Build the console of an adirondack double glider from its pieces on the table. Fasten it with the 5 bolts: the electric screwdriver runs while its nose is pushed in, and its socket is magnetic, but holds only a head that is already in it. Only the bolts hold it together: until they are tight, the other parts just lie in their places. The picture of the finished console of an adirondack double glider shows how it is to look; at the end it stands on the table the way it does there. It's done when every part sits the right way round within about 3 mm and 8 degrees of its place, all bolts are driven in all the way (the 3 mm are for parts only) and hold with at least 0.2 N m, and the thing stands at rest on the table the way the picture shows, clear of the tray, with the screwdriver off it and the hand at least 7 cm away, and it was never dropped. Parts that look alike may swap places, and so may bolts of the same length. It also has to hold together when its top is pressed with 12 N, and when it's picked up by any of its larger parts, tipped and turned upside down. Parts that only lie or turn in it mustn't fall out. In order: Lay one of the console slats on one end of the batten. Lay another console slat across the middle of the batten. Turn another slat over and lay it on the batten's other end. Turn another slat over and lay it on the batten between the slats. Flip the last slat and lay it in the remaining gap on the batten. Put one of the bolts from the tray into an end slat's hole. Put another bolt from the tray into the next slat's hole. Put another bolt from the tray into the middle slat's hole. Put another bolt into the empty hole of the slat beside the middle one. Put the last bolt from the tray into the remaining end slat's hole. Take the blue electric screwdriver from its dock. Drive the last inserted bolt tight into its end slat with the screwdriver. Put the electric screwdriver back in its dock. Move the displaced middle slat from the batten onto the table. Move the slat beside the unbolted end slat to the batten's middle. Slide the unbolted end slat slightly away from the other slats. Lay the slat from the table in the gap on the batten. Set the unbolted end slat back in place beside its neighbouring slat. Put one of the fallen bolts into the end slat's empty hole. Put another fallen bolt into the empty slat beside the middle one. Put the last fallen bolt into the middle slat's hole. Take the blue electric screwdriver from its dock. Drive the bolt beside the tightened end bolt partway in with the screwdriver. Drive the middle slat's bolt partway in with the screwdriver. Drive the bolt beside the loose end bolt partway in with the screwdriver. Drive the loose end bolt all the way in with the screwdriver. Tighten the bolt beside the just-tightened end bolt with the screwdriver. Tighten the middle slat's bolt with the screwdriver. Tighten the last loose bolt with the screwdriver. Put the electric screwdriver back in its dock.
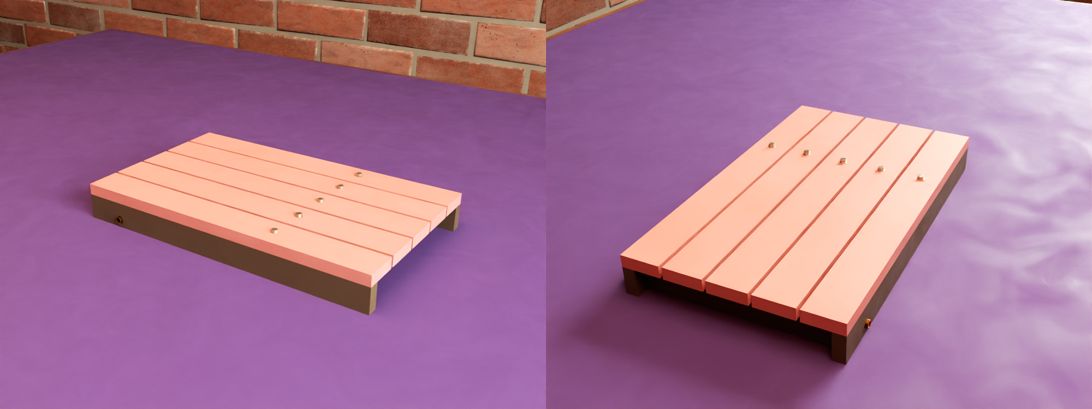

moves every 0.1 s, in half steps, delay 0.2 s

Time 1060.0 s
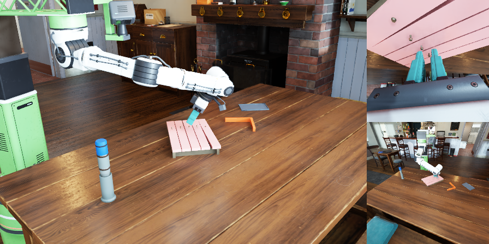C522 R498641602451586511479500402021e461572549

R451454415498526491500
R449456414496526490500
R449456417495526491500
R450456418495526491500e404470438
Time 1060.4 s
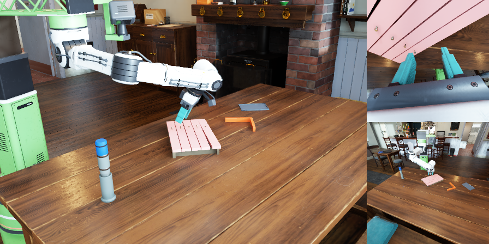C522 R488631586460590517462500408052e445564530

R450458418495526491500
R451462415493526493500
R449466417493526493500
R449462417493526493500
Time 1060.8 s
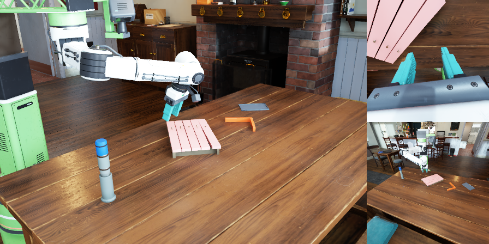C522 R478622568471593520444501417052e424556516

R449464417493526493500
R452468417492526494500
R452470417492526494500
R452472417492526494500
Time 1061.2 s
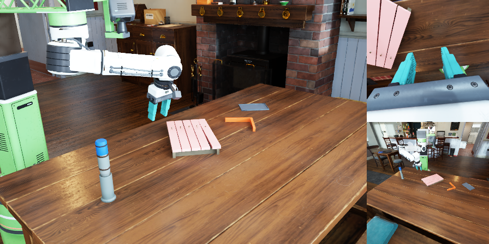C522 R467614550480596521429501429052e402550509

R451474415490526495500
R449478414490526495500
R449480414489526494500
R448482412489526494500
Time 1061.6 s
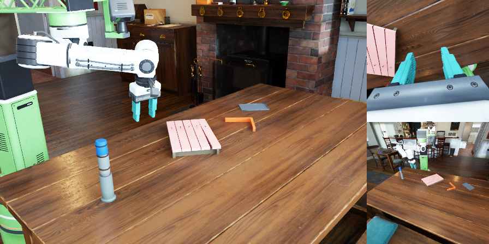C522 R457608532489598517417500445052e383544507

R449482411489526497500e435492515
R449484411489526497500
R451486412489524497500
R449488414489524497500
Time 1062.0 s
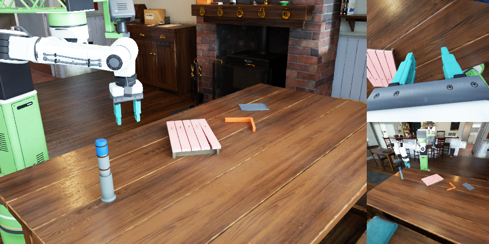C522 R446605513496599511407500462052e367541510

R453494421490524498500
R458494430492522500500
R469496445493516501500
R479500465494510500500
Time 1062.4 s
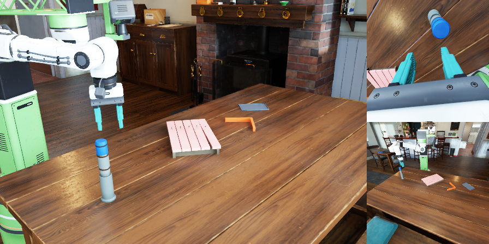C522 R436602494500600504402501479052e356539513

R490500482497506500500
R496500493
hold
hold
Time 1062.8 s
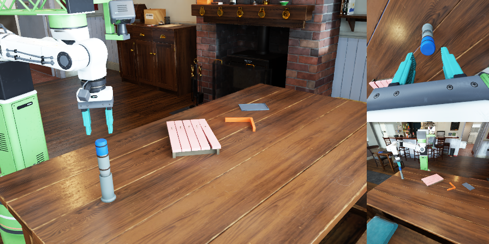C522 R431602486500600501401500488052e354539514

hold
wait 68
R500506500
R501518501
R501534501
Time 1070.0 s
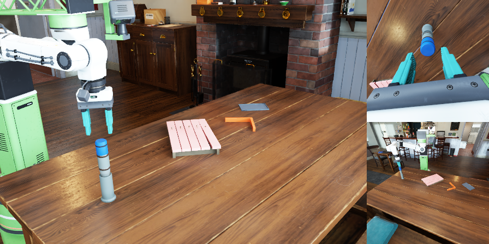C522 R431602486500600501401500488052e354539514

R500548500
R500558500
R503562500
R500562500
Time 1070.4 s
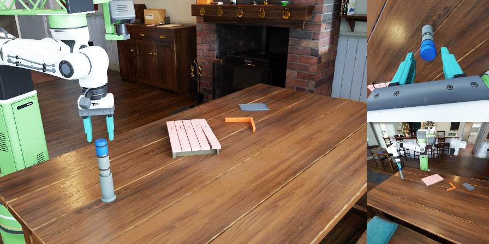C522 R431609486500600501401500488052e354542513

R500560500499500499500
R499550499
R499538499
R500524500
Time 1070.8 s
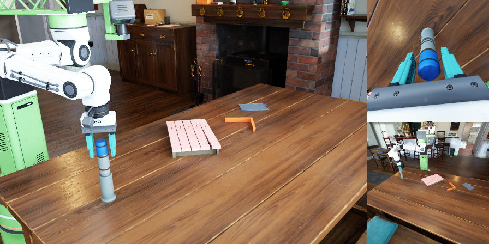C522 R431622486500600501401500489052e355550511

R500514500
hold
hold
R500500500500500500460
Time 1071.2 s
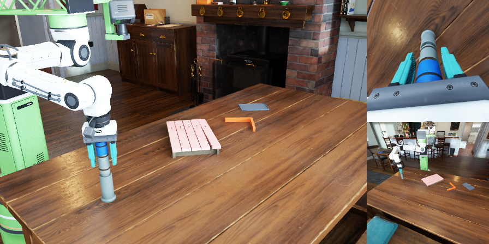C522 R431628485500600500401500489052e355553511

R500500500500500500460
R500500500500500500460
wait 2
R499498501500500500460
R499498501500500500462
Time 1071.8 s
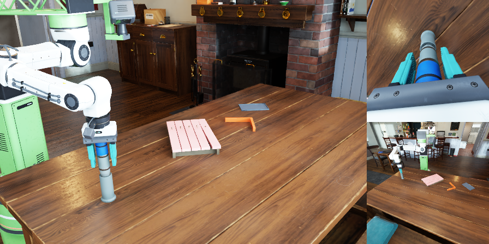C522 R431629485500600500401500489047e355553511

hold
hold
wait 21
R500492500
R499482501
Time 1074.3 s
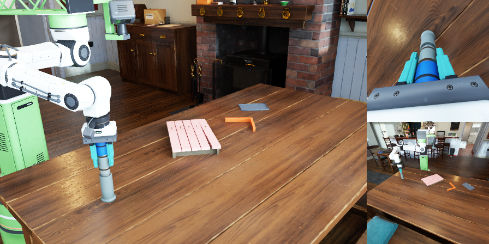C522 R431629485500600500401500489035e354553511

R499466501
R500450500
R501436501
R499428501
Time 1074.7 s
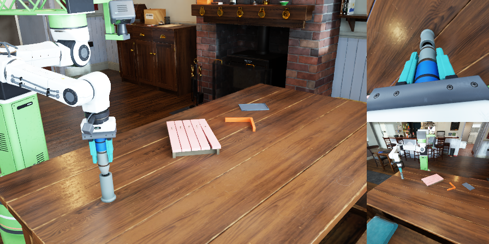C522 R431624486500600500401500489035e354551511

R499424501
R499426501
R507432510
R514440525
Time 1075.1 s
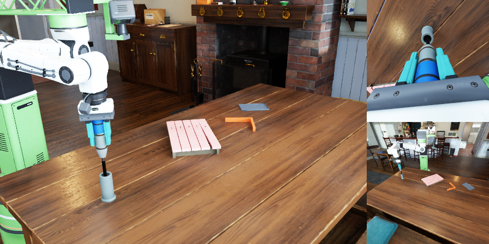C522 R431609486500600500401500489035e353543513

R528452542
R537462559
R546472572
R550478579
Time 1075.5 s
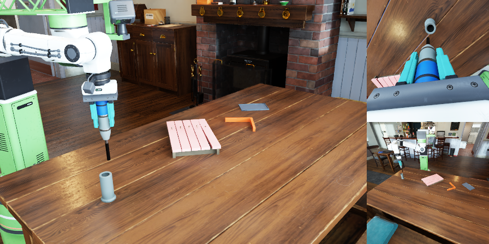C522 R435598492500600500401500488035e355536514

R552486585
R551488586e544490492
R554488586
R557488584e560500489
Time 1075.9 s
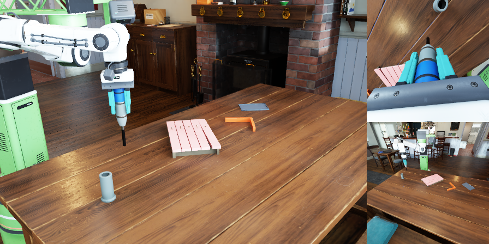C522 R445594510500600500401500489035e362531514

R555488585e566512486
R552490585
R552494588
R552494588
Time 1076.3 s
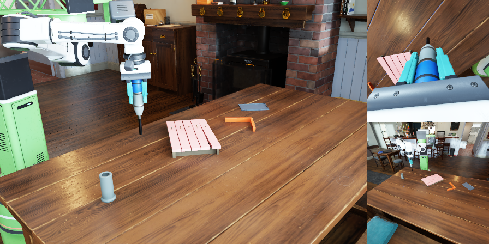C522 R457592528500600500401500489035e374531512

R554496586e582494504
R555498585e588520502
R555500585e592524506
R552500585
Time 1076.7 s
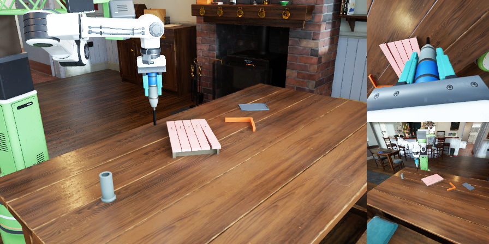C522 R468591547500600500401500489035e391529512

R551502586
R552506585
R554504583
R554502583
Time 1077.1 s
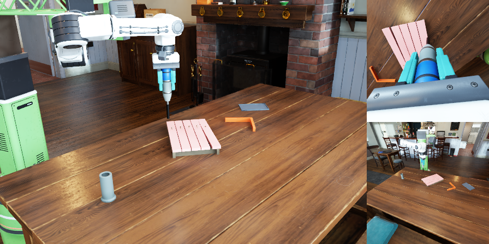C522 R479593565500600500401500489035e411531516

R554504583
R554508581
R554510581
R555512582
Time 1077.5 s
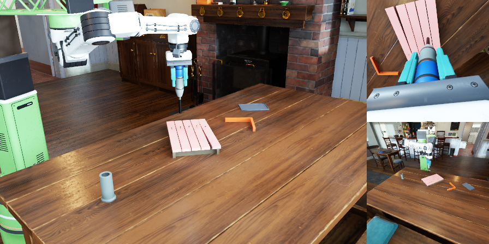C522 R491594583500600500401500489035e430530525

R552512582e575518559
R546514577
R535524563
R527536545
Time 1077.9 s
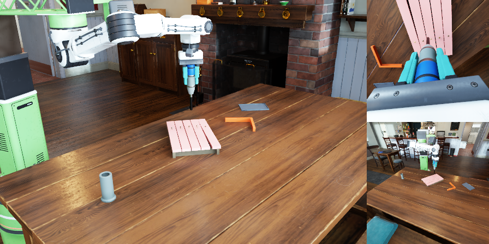C522 R502597601499600500401499489035e446533537

R517548525
R508554512
R498554504
R496546504
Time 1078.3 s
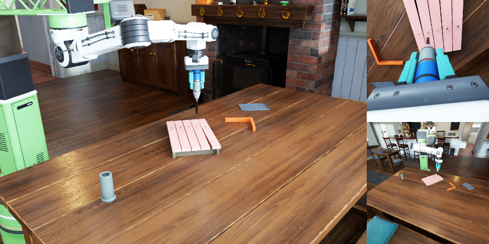C522 R507606609500600500401500489035e455538545

R499532501
R500518500
R499508499
hold
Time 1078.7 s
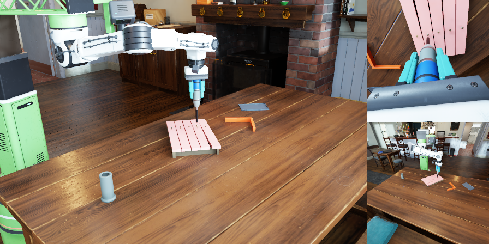C522 R507616610500600500401500489035e457543546

hold
R500496500
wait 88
R500498497
R499500493
R499504490
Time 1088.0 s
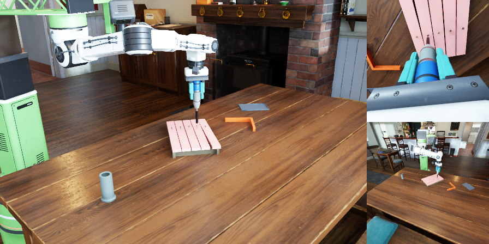C522 R507617610500600500401500489035e457544546

R499504493
R499504496
R499504499
R500506500
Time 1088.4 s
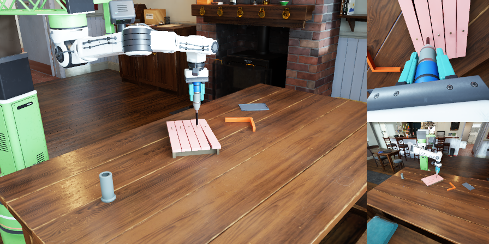C522 R507618608500600500401500489035e457544545

R500504500
R499504501
R499504501
R499508501
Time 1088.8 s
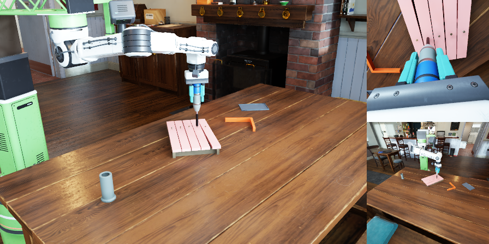C522 R507619608500600500401500489035e457545544

R499512501
R497512500
hold
hold
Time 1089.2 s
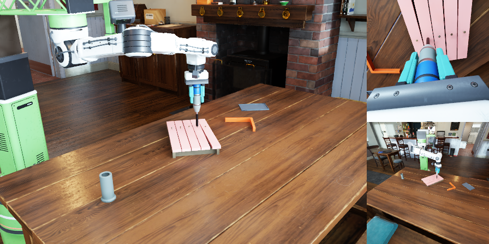C522 R507620608500600500401500489035e457546545

hold
hold
hold
hold
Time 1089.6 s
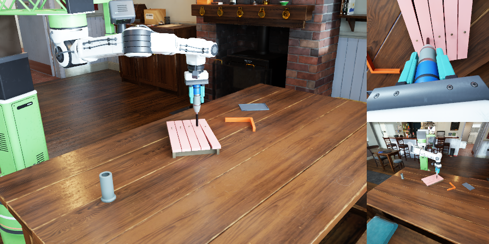C522 R507620608501600500401500489035e457546544

hold
hold
hold
hold
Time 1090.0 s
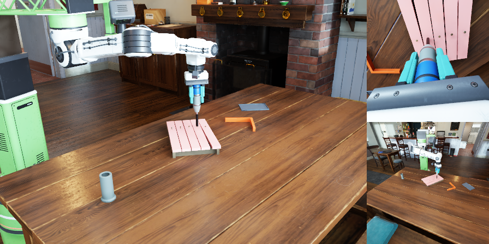C522 R507620608501600500401501489035e457546544

hold
hold
hold
hold
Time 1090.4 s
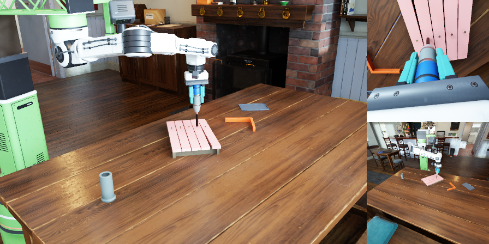C522 R507621608501600500401501489035e457546544

hold
hold
hold
hold
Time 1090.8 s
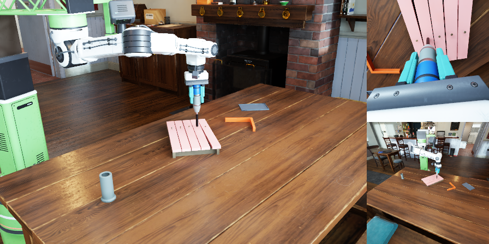C522 R507621608501600500401501489035e457546544

hold
hold
hold
hold
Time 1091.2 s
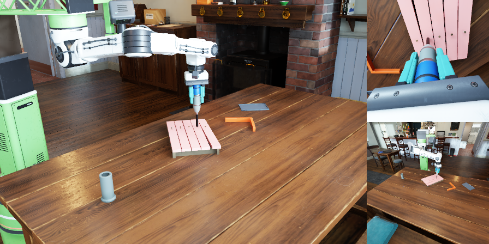C522 R507621608501600500401501489035e457546544

hold
hold
hold
hold
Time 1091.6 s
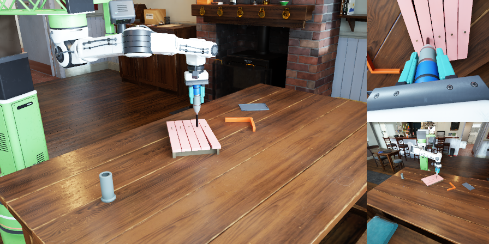C522 R507621608501600500401501489035e457546544

hold
R499502501
R497496500
R496490501
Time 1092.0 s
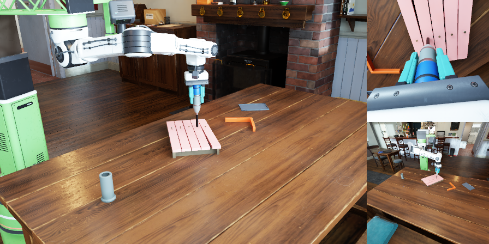C522 R507621608501600500401501489035e457546544

R493482501
R484478501
R473486497
R468496494
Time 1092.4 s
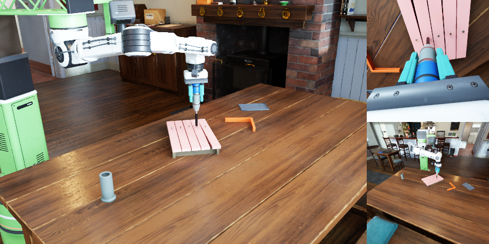C522 R506618608500600500401500489035e456545544

R468498494
R473498497
R482500498
R490502498
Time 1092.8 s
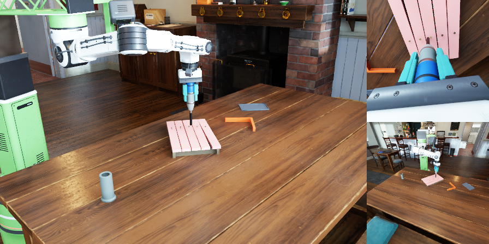C522 R500618607500600500401500489035e453543541

R497504500
R500506500
R500504500
R499504499
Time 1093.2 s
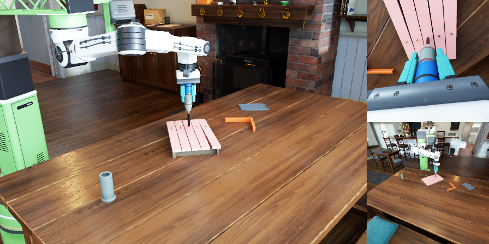C522 R498619607500600500401500489035e452543540

R499508499
R499512499
R497514500
R497512500
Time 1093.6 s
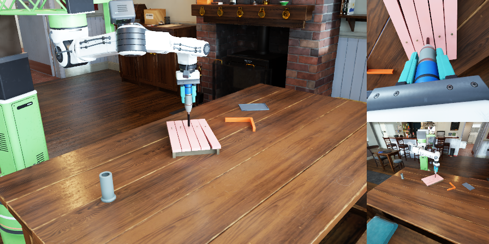C522 R498619606500600500401500489035e452543540

hold
R500512500
hold
hold
